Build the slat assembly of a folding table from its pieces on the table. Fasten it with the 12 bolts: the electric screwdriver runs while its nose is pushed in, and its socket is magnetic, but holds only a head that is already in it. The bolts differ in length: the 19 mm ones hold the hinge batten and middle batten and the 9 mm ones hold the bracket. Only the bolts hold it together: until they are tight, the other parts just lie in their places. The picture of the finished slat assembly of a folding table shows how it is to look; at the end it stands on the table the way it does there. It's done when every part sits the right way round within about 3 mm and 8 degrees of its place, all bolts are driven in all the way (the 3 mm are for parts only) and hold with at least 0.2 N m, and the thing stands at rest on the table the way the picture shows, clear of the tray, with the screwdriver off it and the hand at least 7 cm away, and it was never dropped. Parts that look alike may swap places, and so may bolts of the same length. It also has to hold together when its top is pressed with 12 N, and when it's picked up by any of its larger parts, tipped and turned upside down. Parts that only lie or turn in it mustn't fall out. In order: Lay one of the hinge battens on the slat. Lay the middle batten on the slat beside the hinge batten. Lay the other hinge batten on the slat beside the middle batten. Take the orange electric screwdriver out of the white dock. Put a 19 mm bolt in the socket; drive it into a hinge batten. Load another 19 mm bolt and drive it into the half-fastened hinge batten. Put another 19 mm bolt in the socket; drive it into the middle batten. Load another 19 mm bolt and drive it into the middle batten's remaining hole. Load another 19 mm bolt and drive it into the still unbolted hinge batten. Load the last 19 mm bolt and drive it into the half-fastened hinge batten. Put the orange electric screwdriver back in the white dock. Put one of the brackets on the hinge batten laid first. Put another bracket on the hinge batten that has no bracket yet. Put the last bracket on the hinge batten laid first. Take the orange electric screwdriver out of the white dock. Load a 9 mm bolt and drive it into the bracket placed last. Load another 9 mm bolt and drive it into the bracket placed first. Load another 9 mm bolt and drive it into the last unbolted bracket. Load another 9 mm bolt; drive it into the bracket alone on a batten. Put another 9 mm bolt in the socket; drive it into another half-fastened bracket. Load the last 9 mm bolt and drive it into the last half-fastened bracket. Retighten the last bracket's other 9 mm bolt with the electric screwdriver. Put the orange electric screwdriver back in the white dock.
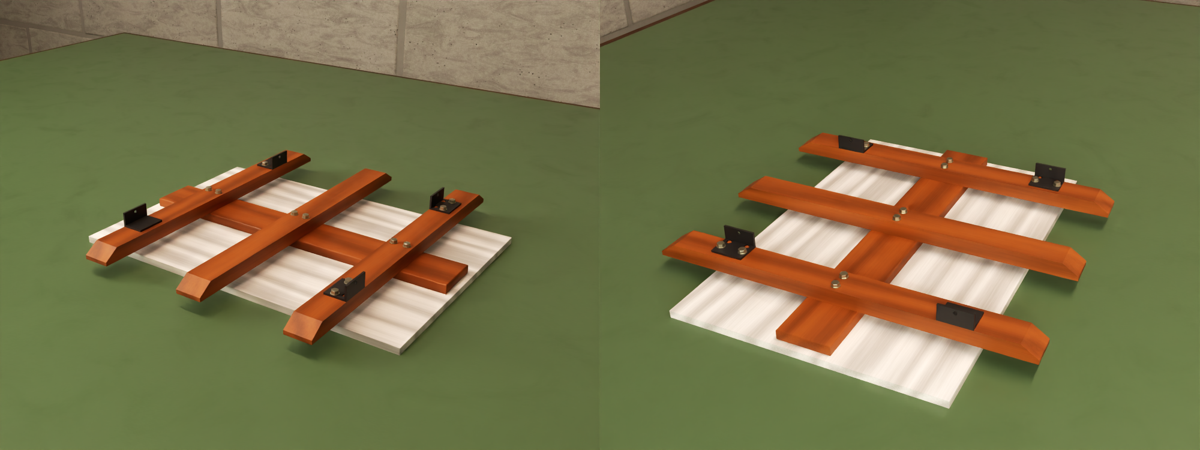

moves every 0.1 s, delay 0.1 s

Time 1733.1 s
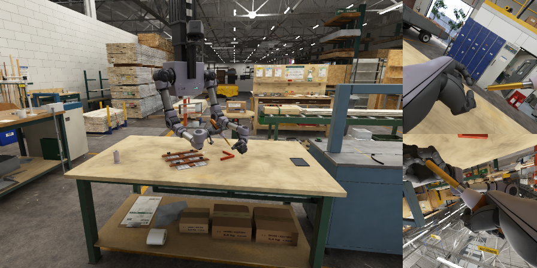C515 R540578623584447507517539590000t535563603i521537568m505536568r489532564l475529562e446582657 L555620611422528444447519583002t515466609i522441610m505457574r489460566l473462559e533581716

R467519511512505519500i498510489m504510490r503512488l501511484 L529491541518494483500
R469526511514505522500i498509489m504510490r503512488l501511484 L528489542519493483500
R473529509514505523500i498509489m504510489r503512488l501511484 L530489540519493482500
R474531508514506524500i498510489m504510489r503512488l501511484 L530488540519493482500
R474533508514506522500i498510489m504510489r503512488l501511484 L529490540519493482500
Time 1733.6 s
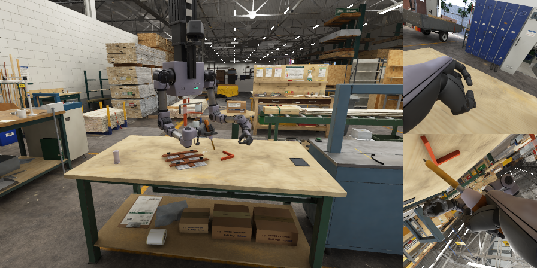C515 R526590628598480492513524596000t535563603i521537568m505536568r489532564l475529562e429585668 L571616632442565451442509581002t515466609i522441610m505457574r489460566l473462559e530584733

R476536508513505521500i498510489m504510490r503512488l501511485 L529490540519493482500
R483535506510503516500i498510489m504510490r503512488l501511485 L531490540519493482500
R492530503i498510489m504510490r503512488l501511484 L530492540519493482500
R498521501501501503500i498509489m504510490r503512488l501511484 L530493541520493482500
R500510500i498510489m504510490r503512488l501511484 L528493541520493482500
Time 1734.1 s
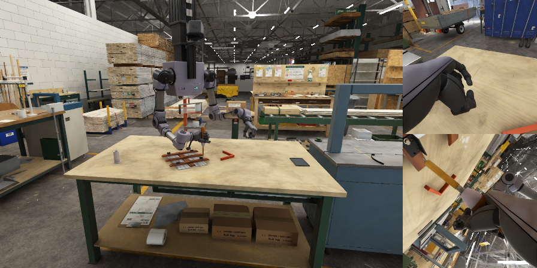C515 R517609630598507484515513598000t535563603i521537568m505536568r489532564l475529562e418584672 L589612656475593475432502574002t515466609i522441610m505457574r489460566l473462559e530583745

R500502500500500501500i498510489m504510490r503512488l501511484 L527495539520494482500
Ri498510489m504510489r503512488l501511484 L527499537520494483500
Ri498510489m504510489r503512488l501511485 L520510528515495487500
Ri498510489m504510489r503512488l501511485 L510522514508497493500
Ri498510489m504510490r503512488l501511484 L501523504
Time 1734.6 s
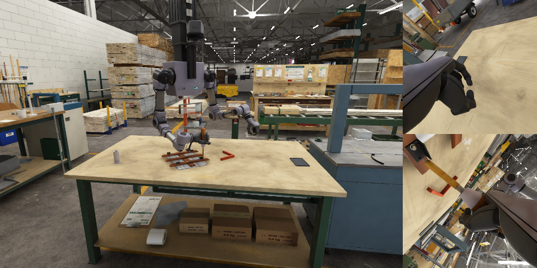C515 R517610630598507484515513598000t535563603i521537568m505536568r489532564l475529562e418584672 L600613672499600499426500567002t515466609i522441610m505457574r489460566l473462559e530583747

Ri498509489m504510490r503512488l501511484 L499512499
Ri498509489m504510490r503512488l501511484 L500503500
Ri498510489m504510490r503512488l501511484
Ri498510489m504510489r503512488l501511485
Ri498510489m504510489r503512488l501511485
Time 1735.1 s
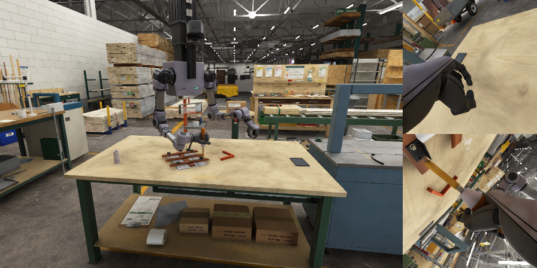C515 R517610630598507484515513598000t535563603i521537568m505536568r489532564l475529562e418584672 L600617672499600500426500567002t515466609i522441610m505457574r489460566l473462559e527583747

Ri498509489m504510489r503512488l501511484
Ri498509489m504510490r503512488l501511484
Ri498510489m504510490r503512488l501511484
Ri498510489m504510490r503512488l501511484
Ri498510489m504510490r503512488l501511484
Ri498510489m504510490r503512488l501511485
Ri498510489m504510490r503512488l501511485
Ri498509489m504510489r503512488l501511484
Ri498509489m504510489r503512488l501511484
Ri498510489m504510489r503512488l501511484
Ri498510489m504510490r503512488l501511484
Ri498510489m504510490r503512488l501511485
Ri498510489m504510490r503512488l501511485
Ri498510489m504510490r503512488l501511484
Ri498509489m504510489r503512488l501511484
Ri498509489m504510489r503512488l501511484
Ri498510489m504510489r503512488l501511484
Ri498510489m504510490r503512488l501511485
R500500498i498510489m504510490r503512488l501511485
R500500495i498510489m504510490r503512488l501511484
R500501495i498509489m504510490r503512488l501511484 L500500499
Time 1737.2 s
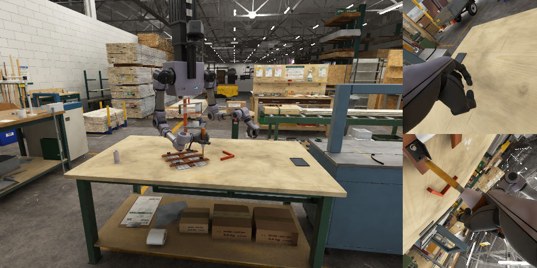C515 R517610630598507484515513598000t535563603i521537568m505536568r489532564l475529562e418584672 L600617672499600500426499567002t515466609i522441610m505457574r489460566l473462559e527583747

R500502497i498509489m504510490r503512488l501511484
Ri498510489m504510489r503512488l501511484
R499502500i498510489m504510489r503512488l501511484
Ri498510489m504510489r503512488l501511485
R499502500i498510489m504510490r503512488l501511485
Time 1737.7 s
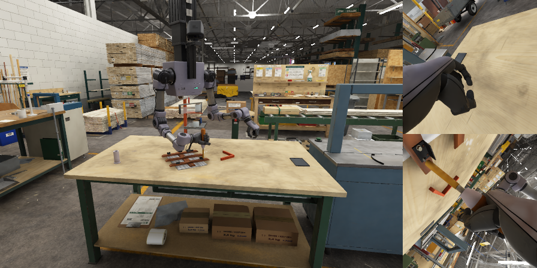C515 R517610629598507484515513598000t535563603i521537568m505536568r489532564l475529562e419584671 L600617672499600500426499567002t515466609i522441610m505457574r489460566l473462559e527583746

R500499500i498510489m504510490r503512488l501511484
Ri498509489m504510490r503512488l501511484
Ri498509489m504510490r503512488l501511484
Ri498510489m504510490r503512488l501511484
Ri498510489m504510489r503512488l501511484
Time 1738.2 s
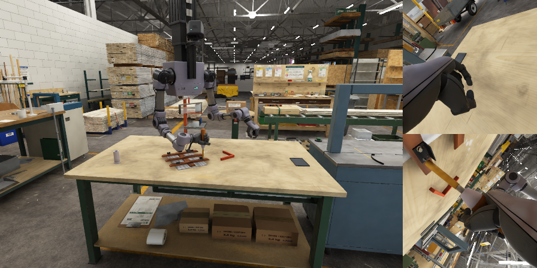C515 R517611629598508484515513598000t535563603i521537568m505536568r489532564l475529562e419584671 L600617672499600500426499567002t515466609i522441610m505457574r489460566l473462559e527583746

Ri498510489m504510489r503512488l501511485
Ri498509489m504510489r503512488l501511485
Ri498509489m504510490r503512488l501511484
Ri498510489m504510490r503512488l501511484
Ri498510489m504510490r503512488l501511484
Ri498510489m504510490r503512488l501511484
Ri498509489m504510490r503512488l501511484
Ri498509488m504510489r503512488l501511485
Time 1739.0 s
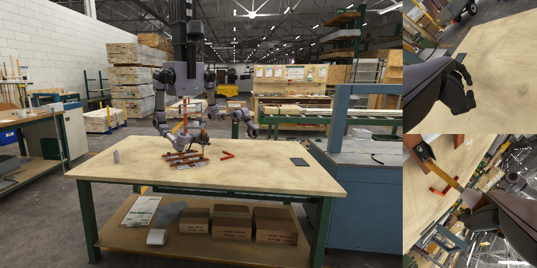C515 R517610629598507484515513598000t535563603i521537568m505536568r489532564l475529562e419584671 L600617672499600500426500567002t515466609i522441610m505457574r489460566l473462559e527583746

Ri498510488m504510489r503512488l501511485
Ri498510489m504510489r503512488l501511484
Ri498510489m504510490r503512488l501511484
Ri498510489m504510490r503512488l501511484
Ri498510489m504510490r503512488l501511485
Ri498510489m504510490r503512488l501511485
Ri498510489m504510490r503512488l501511484
Ri498510489m504510490r503512488l501511484
Ri498510489m504510489r503512488l501511484
Ri498510489m504510489r503512488l501511484
Ri498510489m504510489r503512488l501511484
Ri498510489m504510490r503512488l501511485
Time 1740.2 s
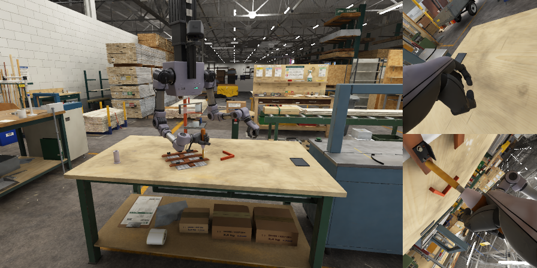C515 R517610629598507484515513598000t535563603i521537568m505536568r489532564l475529562e419584671 L600617672499600500426500567002t515466609i522441610m505457574r489460566l473462559e527583746

R499500500i498510489m504510490r503512488l501511485
Ri498510489m504510490r503512488l501511484
R500501500i498510489m504510490r503512488l501511484
Ri498510489m504510490r503512488l501511484
R500501500i498510489m504510490r503512488l501511484
Ri498510489m504510489r503512488l501511484
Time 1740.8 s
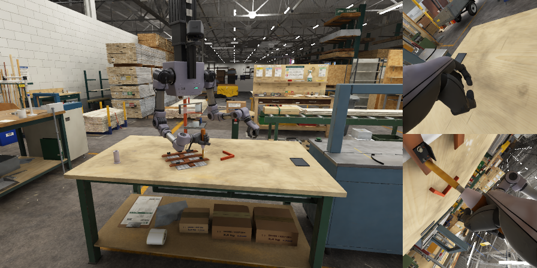C515 R517611629598508484515513598000t535563603i521537568m505536568r489532564l475529562e419584671 L600617672499600500426500567002t515466609i522441610m505457574r489460566l473462559e527583746

R500501501i498510489m504510489r503512488l501511485
R500500501i498510489m504510489r503512488l501511485
R500500502i498510489m504510490r503512488l501511484
Ri498510489m504510490r503512488l501511484
Ri498510489m504510490r503512488l501511484
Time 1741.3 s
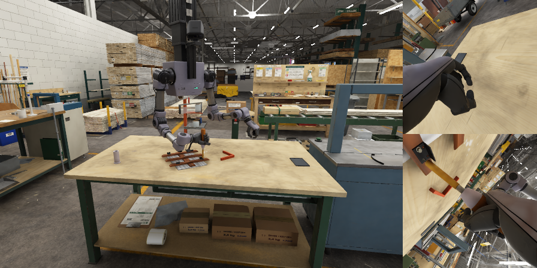C515 R517611629598508484515513598000t535563603i521537568m505536568r489532564l475529562e418584671 L600617672499600500426500567002t515466609i522441610m505457574r489460566l473462559e527583746

R500500501i498510489m504510490r503512488l501511484
Ri498510489m504510490r503512488l501511485
R500499501i498510489m504510490r503512488l501511485
R500499501i498510489m504510489r503512488l501511484
R501500501i498510489m504510489r503512488l501511484
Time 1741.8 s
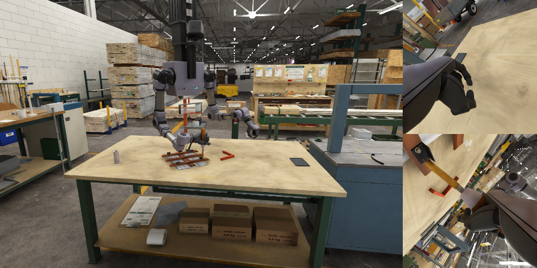C515 R517611629598508484515513598000t535563603i521537568m505536568r489532564l475529562e418584671 L600617672499600500426500567002t515466609i522441610m505457574r489460566l473462559e527583746

R501500501i498510489m504510489r503512488l501511484
Ri498510489m504510490r503512488l501511484
R500500501i498510489m504510490r503512488l501511484
R499500500i498510489m504510490r503512488l501511484
Ri498510489m504510490r503512488l501511485
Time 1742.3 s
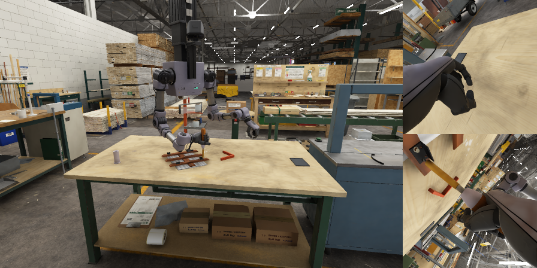C515 R517611630598508484515513598000t535563603i521537568m505536568r489532564l475529562e419584672 L600617672499600500426500567002t515466609i522441610m505457574r489460566l473462559e527583746

R500500499i498510489m504510490r503512488l501511485
Ri498510489m504510489r503512488l501511484
R501500499i498510489m504510489r503512488l501511484
Ri498510489m504510489r503512488l501511484
R500499500i498510489m504510490r503512488l501511484
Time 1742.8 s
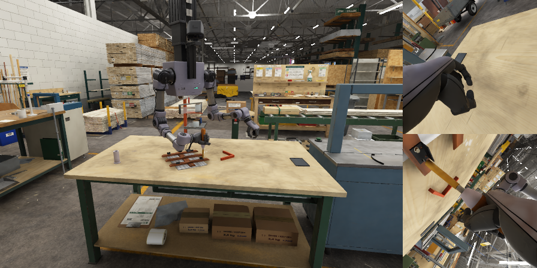C515 R517611630598508484515513598000t535563603i521537568m505536568r489532564l475529562e419584672 L600617672499600500426500567002t515466609i522441610m505457574r489460566l473462559e527583746

Ri498510489m504510490r503512488l501511484
Ri498510489m504510490r503512488l501511484
R500500500i498510489m504510490r503512488l501511485
R500501500i498510489m504510490r503512488l501511485
Ri498510489m504510489r503512488l501511484
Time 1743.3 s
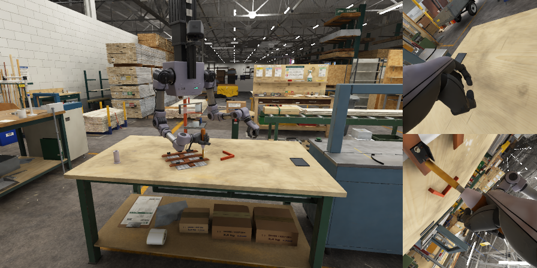C515 R517611630598507484515513598000t535563603i521537568m505536568r489532564l475529562e419584672 L600617672499600500426500567002t515466609i522441610m505457574r489460566l473462559e527583746

Ri498510489m504510489r503512488l501511484
R500500500i498510489m504510489r503512488l501511484
Ri498510489m504510490r503512488l501511484
Ri498510489m504510490r503512488l501511484
Ri498510489m504510490r503512488l501511485
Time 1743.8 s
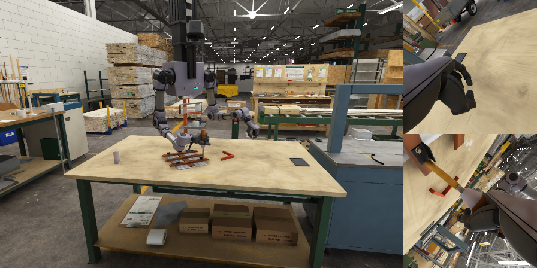C515 R517611630598507484515513598000t535563603i521537568m505536568r489532564l475529562e419584672 L600617672499600500426500567002t515466609i522441610m505457574r489460566l473462559e527583746

Ri498510489m504510490r503512488l501511485
Ri498510489m504510490r503512488l501511484
Ri498510489m504510489r503512488l501511484
Ri498510489m504510489r503512488l501511484
Ri498510489m504510489r503512488l501511484
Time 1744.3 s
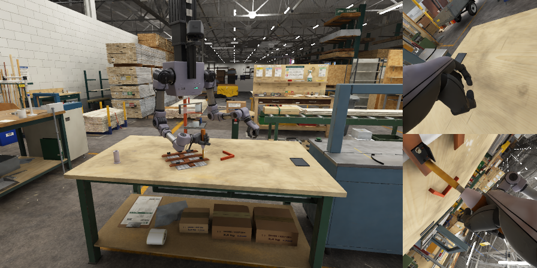C515 R517611630598507484515513598000t535563603i521537568m505536568r489532564l475529562e419584672 L600617672499600500426500567002t515466609i522441610m505457574r489460566l473462559e527583746

Ri498510489m504510490r503512488l501511484
Ri498510489m504510490r503512489l501511484
Ri498510489m504510490r503512489l501511485
Ri498510489m504510490r503512488l501511485
Ri498510489m504510489r503512488l501511484
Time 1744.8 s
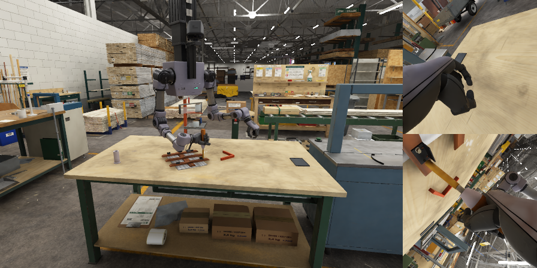C515 R517611630598507484515513598000t535563603i521537568m505536568r489532564l475529562e419584672 L600617672499600500426500567002t515466609i522441610m505457574r489460566l473462559e527583746

Ri498509489m504510489r503512488l501511484
Ri498510489m504510489r503512488l501511484
Ri498510489m504510490r503512488l501511484
Ri498510489m504510490r503512488l501511484
Ri498510489m504510490r503512488l501511484
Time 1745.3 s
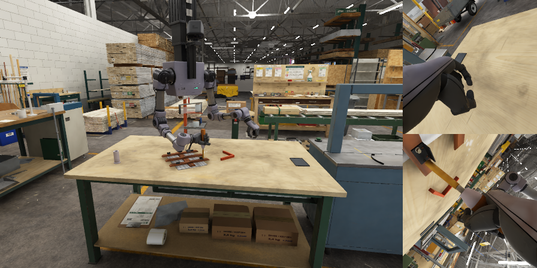C515 R517611630598507484515513598000t535563603i521537568m505536568r489532564l475529562e419584672 L600617672499600500426500567002t515466609i522441610m505457574r489460566l473462559e527583746

Ri498510489m504510489r503512488l501511484
Ri498510489m504510489r503512488l501511484
Ri498510489m504510489r503512488l501511484
Ri498510489m504510490r503512488l501511484
Ri498510488m504510490r503512488l501511485
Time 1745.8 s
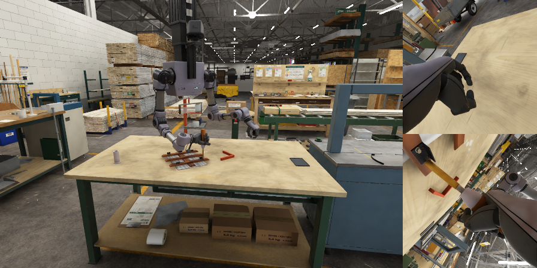C515 R517611630598507484515513598000t535563603i521537568m505536568r489532564l475529562e419584672 L600617672499600500426500567002t515466609i522441610m505457574r489460566l473462559e527583746

Ri498510488m504510490r503512488l501511485
Ri498510489m504510489r503512488l501511484
Ri498510489m504510489r503512488l501511484
Ri498510489m504510489r503512488l501511484
R500500500i498510489m504510490r503512488l501511484
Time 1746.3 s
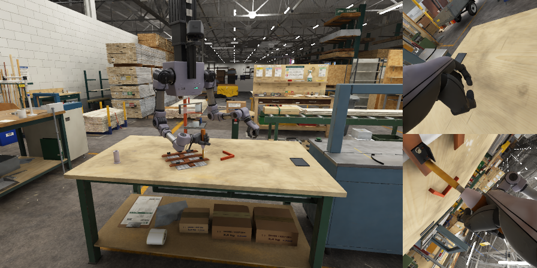C515 R517611630598507484515513598000t535563603i521537568m505536568r489532564l475529562e419584672 L600617672499600500426500567002t515466609i522441610m505457574r489460566l473462559e527583746

R500501500i498510489m504510490r503512488l501511484
Ri498510489m504510490r503512488l501511484
R500501499i498510489m504510490r503512488l501511484
Ri498510489m504510490r503512488l501511484
R500501499i498510489m504510489r503512488l501511484
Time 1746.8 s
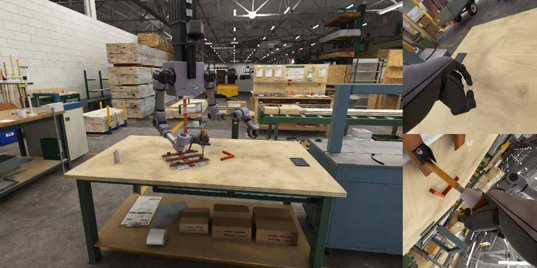C515 R517612630598507484515513598000t535563603i521537568m505536568r489532564l475529562e419584672 L600617672499600500426499567002t515466609i522441610m505457574r489460566l473462559e527583746

R501501499i498510489m504510489r503512488l501511485
Ri498510489m504510489r503512488l501511485
R501501500i498510489m504510490r503512488l501511484
R500501501500500501500i498510489m504510490r503512488l501511484
R499500501i498510489m504510490r503512488l501511484
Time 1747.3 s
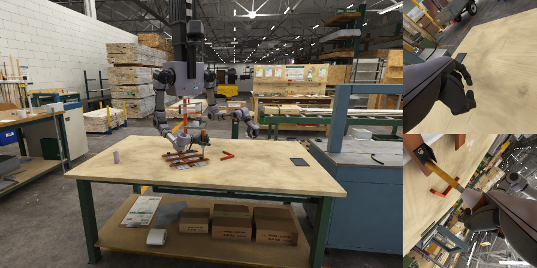C515 R517612629598508484515512598000t535563603i521537568m505536568r489532564l475529562e419584671 L600617672499600500426500567002t515466609i522441610m505457574r489460566l473462559e527583746

Ri498510489m504510489r503512488l501511484
R498500500i498510488m504510489r503512488l501511484
Ri498510488m504510489r503512488l501511485
Ri498510488m504510490r503512488l501511485
Ri498510489m504510490r503512488l501511484
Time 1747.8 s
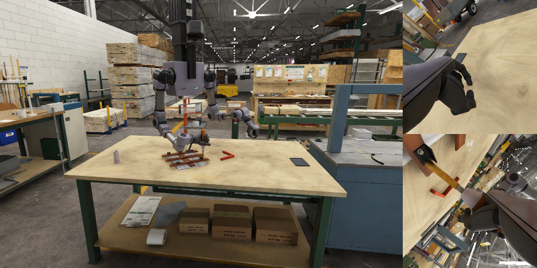C515 R517612629598508484515513598000t535563603i521537568m505536568r489532564l475529562e419584671 L600617672499600500426500567002t515466609i522441610m505457574r489460566l473462559e527583746

Ri498510489m504510490r503512488l501511484
R500500501i498510489m504510489r503512488l501511484
Ri498509488m504510489r503512488l501511485
Ri498509488m504510489r503512488l501511485
R499500500i498510489m504510490r503512488l501511484
